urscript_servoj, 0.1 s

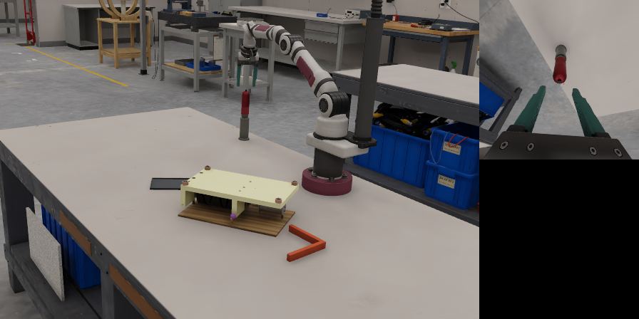R joints 95 52 39 -33 83 3, -87 -605 244, -17 -29 -94, 87 -50 0, 54. Camera 1306 1280 699, -56 -77 -32, -81 58 4
servoj([1.6594, 0.9114, 0.6857, -0.5673, 1.4534, 0.0439])
rq_move(82)

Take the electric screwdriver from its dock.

servoj([1.6593, 0.9080, 0.6964, -0.5639, 1.4423, 0.0489])
